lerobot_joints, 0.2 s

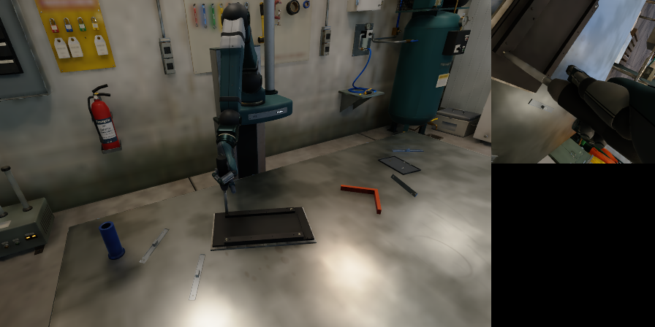R joints 35 36 118 -29 -88, 531 -374 167, 18 -86 -48, 87 36 -33, 0, tips 66 96 78, 21 32 73, 5 34 72. Torso joints 645. Base. Camera 1212 -543 600, -81 35 -47, 42 91 -5
{"j1.pos": 35.3, "j2.pos": 36.3, "j3.pos": 117.9, "j4.pos": -28.9, "j5.pos": -88.2, "grip.pos": 0, "thumb_x.pos": 65.7, "thumb_y.pos": 96.0, "thumb_z.pos": 77.9, "index_x.pos": 21.4, "index_y.pos": 31.8, "index_z.pos": 72.9, "middle_x.pos": 4.7, "middle_y.pos": 33.8, "middle_z.pos": 71.8, "t1.pos": 645.5, "forward.pos": 0.0, "left.pos": 0.0, "turn_left.pos": 0.0}

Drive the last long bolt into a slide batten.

{"j1.pos": 35.1, "j2.pos": 36.8, "j3.pos": 117.7, "j4.pos": -29.2, "j5.pos": -88.0, "grip.pos": 0, "thumb_x.pos": 64.1, "thumb_y.pos": 95.9, "thumb_z.pos": 79.4, "index_x.pos": 21.4, "index_y.pos": 33.9, "index_z.pos": 63.2, "middle_x.pos": 4.8, "middle_y.pos": 35.9, "middle_z.pos": 60.1, "t1.pos": 645.3, "forward.pos": 0.0, "left.pos": 0.0, "turn_left.pos": 0.0}
